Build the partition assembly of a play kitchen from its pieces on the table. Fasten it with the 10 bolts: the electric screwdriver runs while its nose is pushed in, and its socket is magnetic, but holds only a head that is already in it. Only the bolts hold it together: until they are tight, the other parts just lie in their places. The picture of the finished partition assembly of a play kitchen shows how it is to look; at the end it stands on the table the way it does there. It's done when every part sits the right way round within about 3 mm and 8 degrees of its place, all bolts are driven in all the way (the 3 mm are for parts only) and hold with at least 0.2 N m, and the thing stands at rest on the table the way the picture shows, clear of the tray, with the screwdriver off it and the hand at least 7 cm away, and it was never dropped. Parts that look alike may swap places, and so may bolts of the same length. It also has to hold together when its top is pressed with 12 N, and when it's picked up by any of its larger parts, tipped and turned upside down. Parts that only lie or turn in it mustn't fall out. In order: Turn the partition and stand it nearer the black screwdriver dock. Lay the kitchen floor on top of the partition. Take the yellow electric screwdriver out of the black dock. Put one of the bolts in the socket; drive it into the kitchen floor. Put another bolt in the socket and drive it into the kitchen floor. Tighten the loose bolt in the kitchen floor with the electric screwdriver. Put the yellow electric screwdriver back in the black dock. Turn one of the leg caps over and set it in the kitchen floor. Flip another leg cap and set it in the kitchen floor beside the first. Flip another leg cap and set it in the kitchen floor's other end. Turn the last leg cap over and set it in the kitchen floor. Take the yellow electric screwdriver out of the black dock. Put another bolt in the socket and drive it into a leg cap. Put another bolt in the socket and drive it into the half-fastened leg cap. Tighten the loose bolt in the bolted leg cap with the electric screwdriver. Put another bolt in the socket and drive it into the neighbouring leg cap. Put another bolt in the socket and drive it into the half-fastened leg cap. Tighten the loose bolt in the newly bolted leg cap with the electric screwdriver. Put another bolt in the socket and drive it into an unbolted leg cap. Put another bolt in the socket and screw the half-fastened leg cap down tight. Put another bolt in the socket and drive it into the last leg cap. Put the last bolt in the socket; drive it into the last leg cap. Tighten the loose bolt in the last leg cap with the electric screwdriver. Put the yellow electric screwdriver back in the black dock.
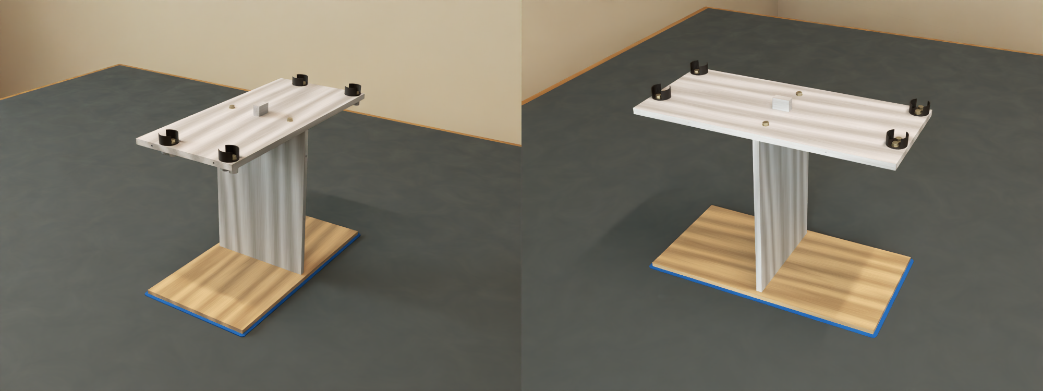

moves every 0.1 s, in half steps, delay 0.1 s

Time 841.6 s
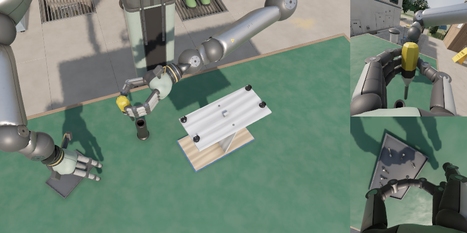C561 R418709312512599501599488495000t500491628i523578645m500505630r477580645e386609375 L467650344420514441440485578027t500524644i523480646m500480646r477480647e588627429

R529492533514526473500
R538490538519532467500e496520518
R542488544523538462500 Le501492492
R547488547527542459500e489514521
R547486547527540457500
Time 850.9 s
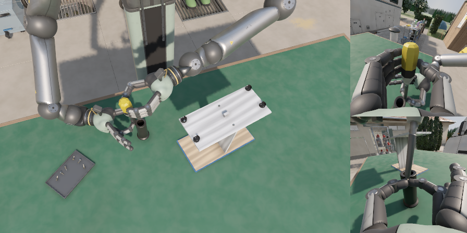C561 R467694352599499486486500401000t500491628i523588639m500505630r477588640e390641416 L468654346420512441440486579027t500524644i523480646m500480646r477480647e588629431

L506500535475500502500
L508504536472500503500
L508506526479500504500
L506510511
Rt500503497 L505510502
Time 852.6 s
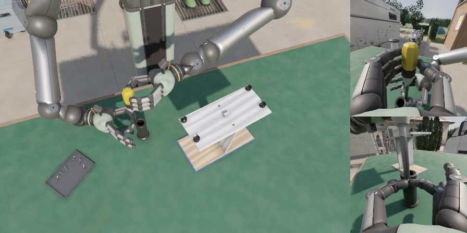C561 R467694352599499486486500401000t500491628i523578645m500505630r477578645e390641416 L469654353420499440440499580027t500524645i523480646m500480646r477480647e588633437

R504498502t500504497m500497499
Rt500501499i500500499m500499500r500501500
Rt500499500i500501500m500501500
hold
Rt500499500m500502500
Rt500498500
Rt500496500i500499500m500504501
Rm500505501
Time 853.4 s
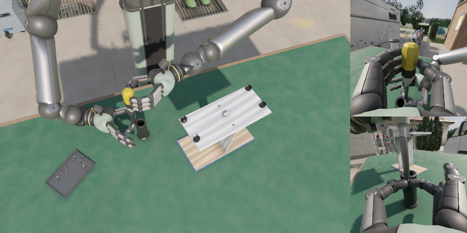C561 R467694352599499486486500401000t500489628i523579645m500506629r477579645e391641416 L469654353420499440440499580027t500524644i523480646m500480646r477480647e588633437

Rt500499500
Rm500505502
Rm500502501 Li500513496
L501500503
L499498502
Rm500499500 L499494502e501494492
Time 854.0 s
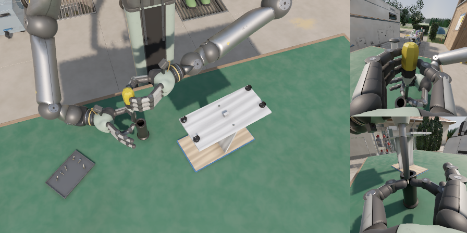C561 R467694352599499486486500401005t500488628i523578645m500511630r477579645e391641416 L469654353420499440440499580027t500524644i523480646m500480646r477480647e588633437

L499490502
L499482502
L500474504
L502470505
Rm500499500 L503474503
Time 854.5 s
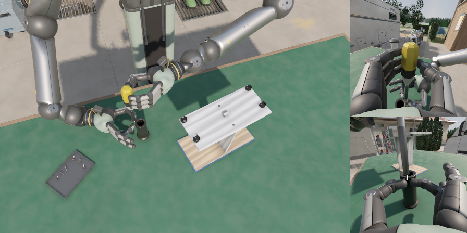C561 R467694351599499486486500401005t500488628i523578645m500510630r477579645e391641416 L469651353420499440440499580027t500524644i523480646m500480646r477480647e588632436

L501482503
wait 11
Rm500500501
hold
hold
hold
hold
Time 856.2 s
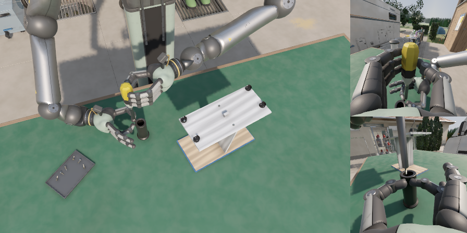C561 R467694352599499486486500401004t500488628i523578645m500509629r477579645e390641416 L469649353420499440440499580027t500524644i523480646m500480646r477480647e589631436

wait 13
Rm500500499
Rm500500499
Rm500500499
R501498503m500500501
Rm500500501
hold
hold
hold
Lm500513496
hold
hold
hold
Rm500501501
hold
hold
hold
hold
hold
hold
hold
hold
Rt500500501i500512493r500512493
R497498503t500503501i500524484m500497501r500524484 L506494501
R491496505t500504501m500496501 L514488497498500499500
R491490505500502500500t500505500m500495500 L527480492
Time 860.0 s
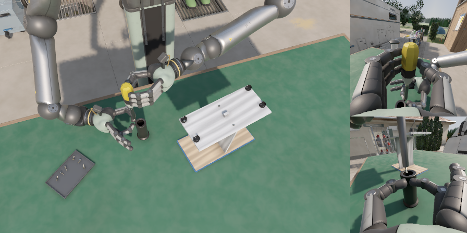C561 R467694352599499486486500401002t500488629i523593636m500508631r477594636e390641416 L470648352420499440440499580027t500524644i523480646m500480646r477480647e590631436

R498480505500506500500t500505500 L542474490499502497500
R514468508501512503500t500500499m500498499 L556468487497502497500e543460497
R534456508500518504500t500502499i500498502m500494497r500498502 L564460484497502497500
R554448506500522504500t500504497i500494505m500491495r500494505 L565456485497502497500
R570444504502526505500t500505497m500491494 L566456483497502497500
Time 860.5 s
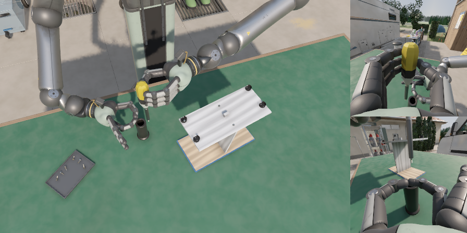C561 R473685353596501474474500404000t500491629i523600631m500505631r477601631e393645436 L485639348419501441441503581027t500524644i523480646m500480646r477480647e602620437

R581444505501530507500i500494505m500492495r500494505 L566456485
R585448505503532508500i500494505r500494505 L567454486500502500500
R587452505504534506500i500493505r500493505 L566454489
R587456505504534506500i500493505r500493505 L562456492501502503500e535458515
R579464504504528506500i500493504r500493504 L554464495503502503500
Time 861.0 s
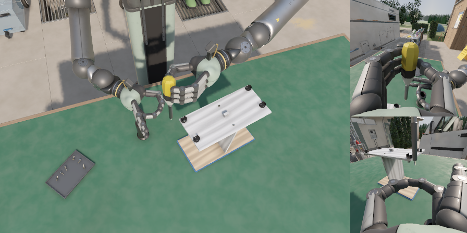C561 R496671353584509447446501416000t500492628i523591639m500504630r477591638e416649462 L503627344418501442443503582027t500524644i523480646m500480646r477480647e612609441

R566476503504522506500i500494504r500493504 L543476497503502503500
R548490501503516503500i500495503r500494503 L527490499503502503500
R529500499501510503500i500495503r500494503 L513498499
R514506497i500497501r500494503 L504504500
R505506498500502500500i500498501r500495503 L500506500
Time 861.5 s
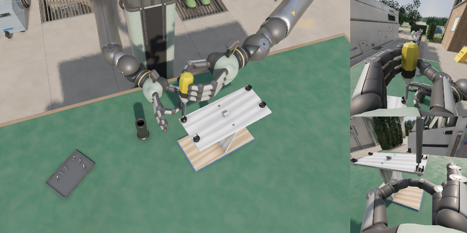C561 R508669352576513436436501423000t500492628i523584643m500504630r477583643e429648469 L510625343417500444444500583027t500524644i523479646m500480646r477480647e615606444

R500504500i500498501r500496502 L497504501
Ri500497501 L497500503
Ri500498501r500499500
Ri500498501r500499500
Ri500498501
hold
Ri500499500
Ri500499500
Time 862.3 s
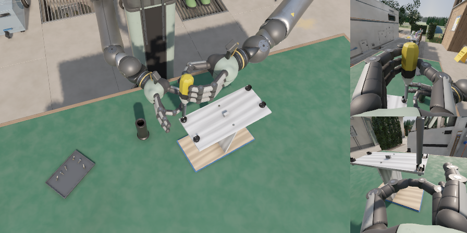C561 R508670352576513436435501424000t500492628i523578645m500504630r477577645e430648468 L510626343418500443443500582027t500524644i523479646m500480646r477480647e615607444

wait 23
L496498500
L494500499
hold
L497502503
L497502503
L497502501
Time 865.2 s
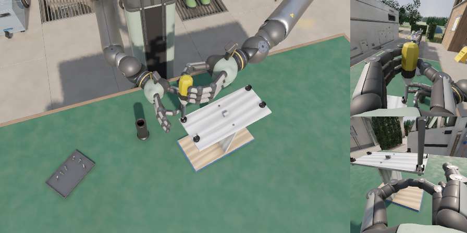C561 R508670352576513436435501424000t500492628i523578645m500504630r477577645e430648468 L510627343418500443443500582027t500524644i523479646m500480646r477480647e615607443

L497502501
L499502502
L499500502
hold
L497498503
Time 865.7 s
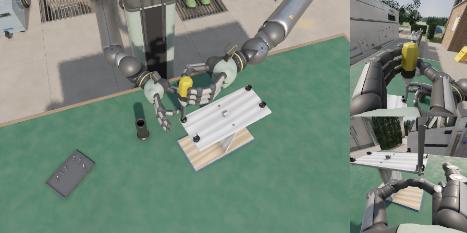C561 R508670352576513436435501424000t500492628i523578645m500504630r477577645e430648468 L510628343417500443443500583027t500524644i523479646m500480646r477480647e614608443

hold
hold
hold
hold
hold
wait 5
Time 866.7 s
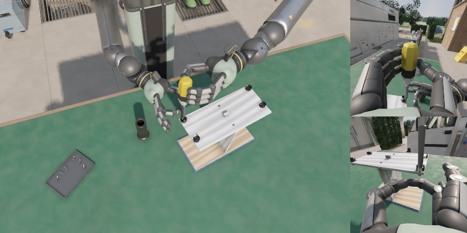C561 R508670352576513436435501424000t500492628i523578645m500504630r477577645e430648468 L510628343418500443443500582027t500524644i523479646m500480646r477480647e614608443

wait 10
L499498502
L499500502
L497502501
L497502501
L497502501
L499502502
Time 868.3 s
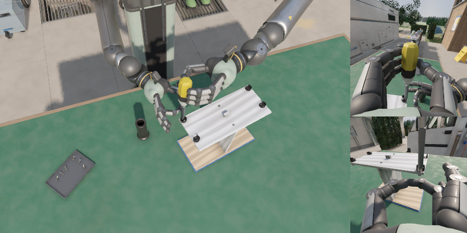C561 R508670352576513436435501424000t500492628i523578645m500504630r477577645e430648468 L510629343417500443443500583027t500524644i523479646m500480646r477480647e614608443

hold
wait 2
L497502501
hold
L497500503500500500500
hold
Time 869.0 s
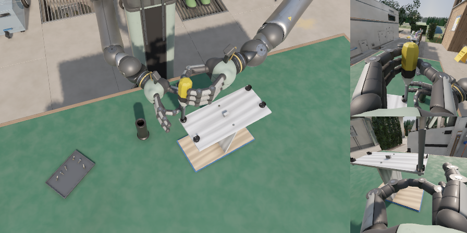C561 R508670352576513436435501424000t500492628i523578645m500504630r477577645e430648468 L510629343418500443443500582027t500524644i523480646m500480646r477480647e614609443

hold
L499500502
hold
hold
hold
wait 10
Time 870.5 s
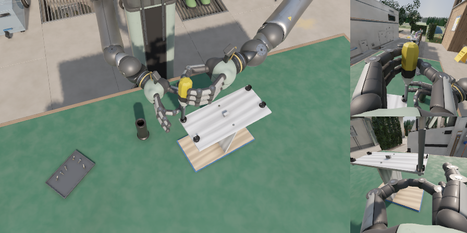C561 R508670352576513436435501424000t500492628i523578645m500504630r477577645e430648468 L510629343418500443443500582027t500524644i523479646m500480646r477480647e614609443

hold
hold
hold
hold
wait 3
L497494501
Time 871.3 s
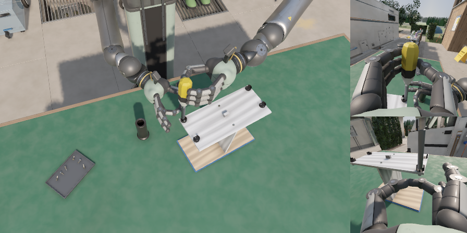C561 R508670352576513436435501424000t500492628i523578645m500504630r477577645e430648468 L510629343418500443443500582027t500524644i523480646m500480646r477480647e614609443

L499492502
L499492502
hold
L497496503
L497498503
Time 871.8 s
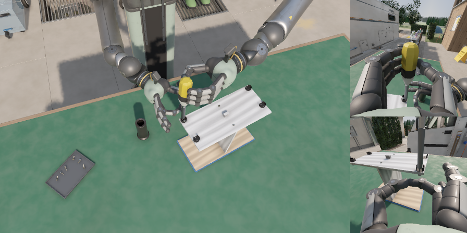C561 R508670352576513436435501424000t500492628i523578645m500504630r477577645e430648468 L510629343418500443443500582027t500524644i523479646m500480646r477480647e614608443

L497502501
L497502501
hold
hold
L499500502
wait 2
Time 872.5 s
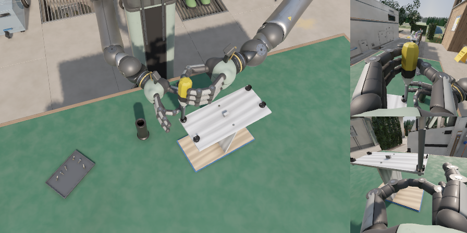C561 R508670352576513436435501424000t500492628i523578645m500504630r477577645e430648468 L510629343417500444444500583027t500524644i523479646m500480646r477480647e614609443

hold
hold
hold
hold
hold
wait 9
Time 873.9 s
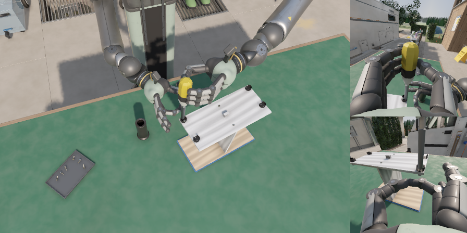C561 R508670352576513436435501424000t500492628i523578645m500504630r477577645e430648468 L510629343418500443443500582027t500524644i523479646m500480646r477480647e614609443

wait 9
L499498502
L499492502
L499492502
hold
L497496501
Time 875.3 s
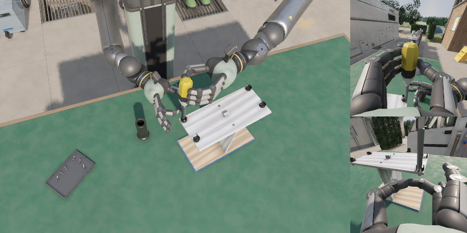C561 R508670352576513436435501424000t500492628i523578645m500504630r477577645e430648468 L510629343418500443443500582027t500524644i523479646m500480646r477480647e614608444

L497498503
L497500503
L497502501
L497502501
hold
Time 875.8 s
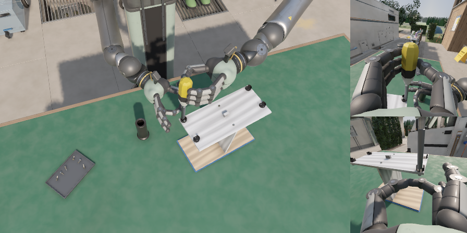C561 R508670352576513436435501424000t500492628i523578645m500504630r477577645e430648468 L510629343417500444444500583027t500524644i523479646m500480646r477480647e614609444

hold
hold
hold
hold
hold
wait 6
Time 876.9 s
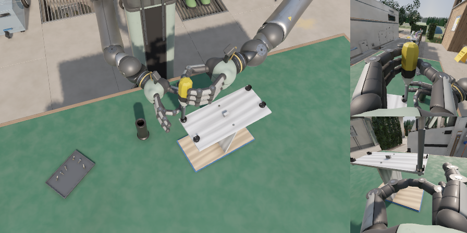C561 R508670352576513436435501424000t500492628i523578645m500504630r477577645e430648468 L510629343417499443443500583027t500524644i523479646m500480646r477480647e614609444

hold
hold
hold
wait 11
L499500502
L499496502
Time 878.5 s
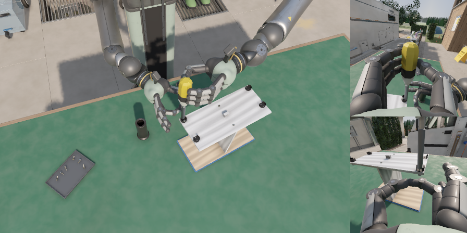C561 R508670352576513436435501424000t500492628i523578645m500504630r477577645e430648468 L510629343417499443443500583027t500524644i523479646m500480646r477480647e614609444

L499492502
hold
L499494502
L499498502
L497500501
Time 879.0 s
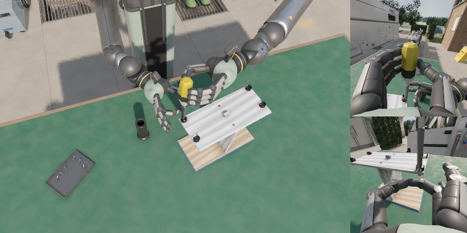C561 R508670352576513436435501424000t500492628i523578645m500504630r477577645e430648468 L510629343418500443443500582027t500524644i523479646m500480646r477480647e614608444

L497502501
hold
hold
hold
hold
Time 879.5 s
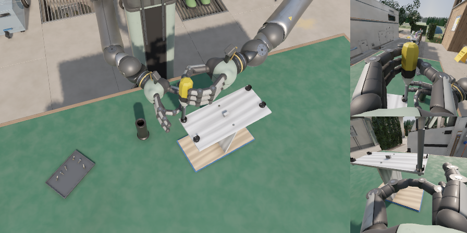C561 R508670352576513436435501424000t500492628i523578645m500504630r477577645e430648468 L510629343417500443443500583027t500524644i523479646m500480646r477480647e614609444

hold
hold
hold
hold
hold
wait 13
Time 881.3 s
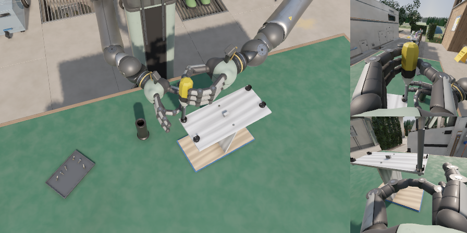C561 R508670352576513436435501424000t500492628i523578645m500504630r477577645e430648468 L510629343418500443443500582027t500524644i523479646m500480646r477480647e614609444

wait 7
L497496503
L497492503
Lm500514495
hold
L497496501
L497498501
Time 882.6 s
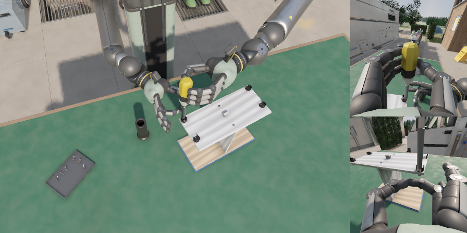C561 R508670352576513436435501424000t500492628i523578645m500504630r477577645e430648468 L510629343418500443443500582027t500524644i523479646m500480646r477480647e614608444

L497500501
L498502504
L498502504
hold
hold
hold
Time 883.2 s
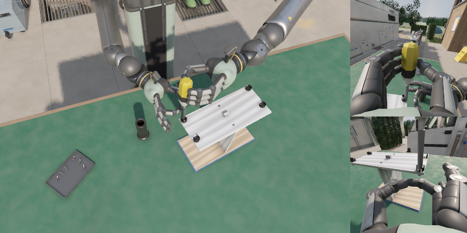C561 R508670352576513436435501424000t500492628i523578645m500504630r477577645e430648468 L510629343418499443443500582027t500524644i523480646m500480646r477480647e614609444

hold
hold
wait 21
Le502496495
L499506502
L499510502
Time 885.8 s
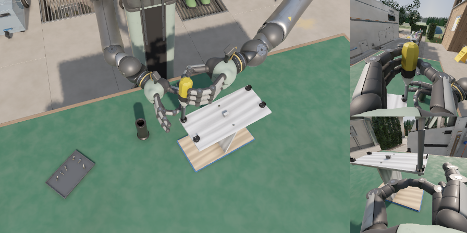C561 R508670352576513436435501424000t500492628i523578645m500504630r477577645e430649468 L510629343418499443443500582027t500524644i523480646m500480646r477480647e614609443

L497510501
R499500502 L497510501
hold
hold
hold
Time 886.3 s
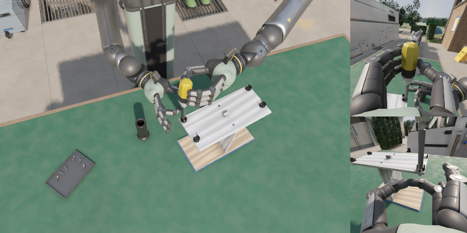C561 R508670352576513436435501424000t500492628i523578645m500504630r477577645e430649468 L510630343418499443443500582027t500524644i523479646m500480646r477480647e614609443

hold
hold
hold
hold
hold
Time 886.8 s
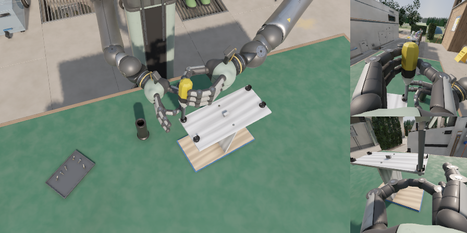C561 R508670352576513436435501424000t500492628i523578645m500504630r477577645e430649468 L510630343418499443443500582027t500524644i523479646m500480646r477480647e614609443

hold
hold
hold
hold
hold
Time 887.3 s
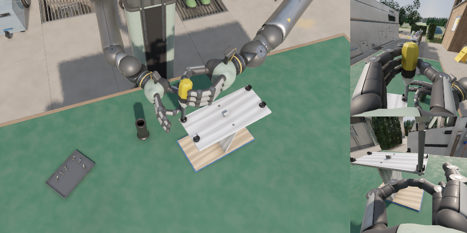C561 R508670352576513436435501424000t500492628i523578645m500504630r477577645e430649468 L510630343418499443443500582027t500524644i523479646m500480646r477480647e614609443

hold
hold
hold
hold
hold
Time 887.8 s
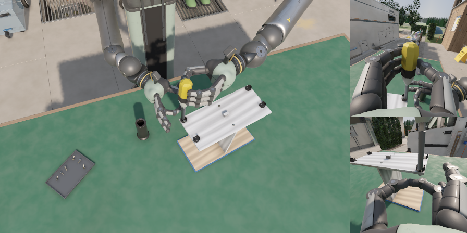C561 R508670352576513436435501424000t500492628i523578645m500504630r477577645e430649468 L510630343418499443443500582027t500524644i523479646m500480646r477480647e614609443

hold
hold
hold
hold
hold
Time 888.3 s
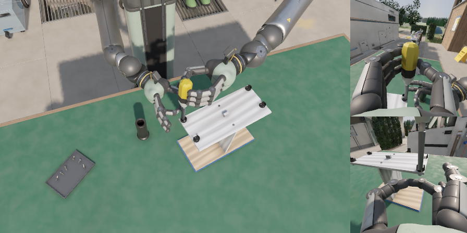C561 R508670352576513436435501424000t500492628i523578645m500504630r477577645e430649468 L510631343418499443443500582027t500524644i523479646m500480646r477480647e614609443

hold
hold
hold
hold
L499506502
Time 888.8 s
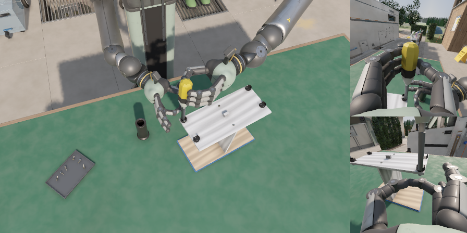C561 R508670352576513436435501424000t500492628i523578645m500504630r477577645e430649468 L510631343418499443443500582027t500524644i523479646m500480646r477480647e614609443

L499508502
L499510502
hold
hold
L497508501
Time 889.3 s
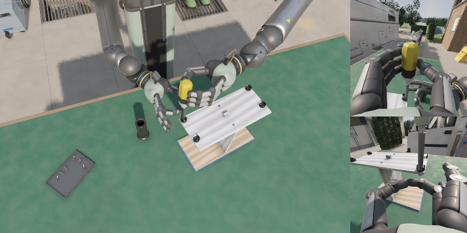C561 R508670352576513436435501424000t500492628i523578645m500504630r477577645e430649468 L510631343418499443443500582027t500524644i523479646m500480646r477480647e614609443

hold
hold
hold
hold
hold
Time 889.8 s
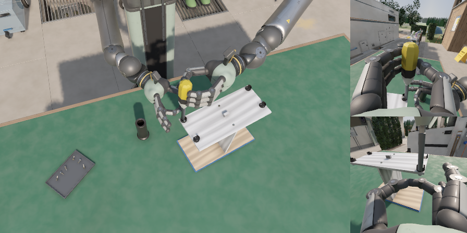C561 R508670352576513436435501424000t500492628i523578645m500504630r477577645e430649468 L510631343418499443443500582027t500524644i523479646m500480646r477480647e613610443

L499508502
hold
hold
Lt500475490m500512496
Li500511497r500512497
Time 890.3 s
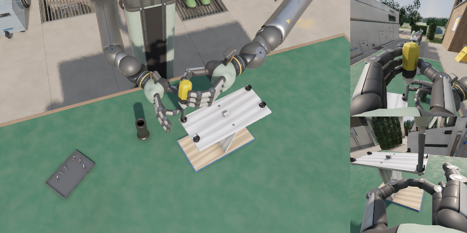C561 R508670352576513436435501424000t500492628i523578645m500504630r477577645e430649468 L510632343418499443443500582027t500526645i523481646m500481645r477481646e613610443

Lt500474489i500512496r500513496
hold
Lr500514495
Lt500475490
hold
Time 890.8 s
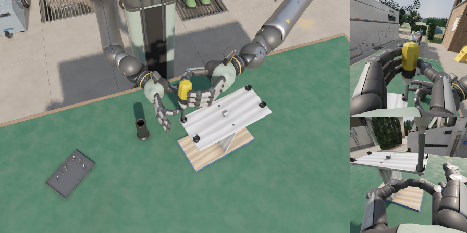C561 R508670352576513436435501424000t500492628i523578645m500504630r477577645e430649468 L510632343418499443443500582027t500524645i523480646m500480646r477480647e613610443

hold
hold
hold
hold
L498506504
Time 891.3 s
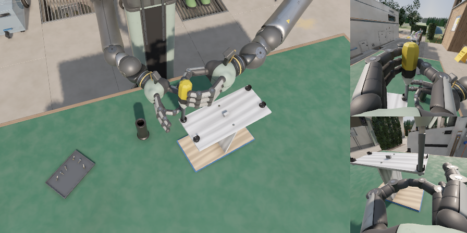C561 R508670352576513436435501424000t500492628i523578645m500504630r477577645e430649468 L510632343418499443443500582027t500524645i523480646m500480646r477480647e613610443

L497502507497500497500
L494498515492500494500
L486498527482500490500
L480502537474500484500
L475508542469500480500
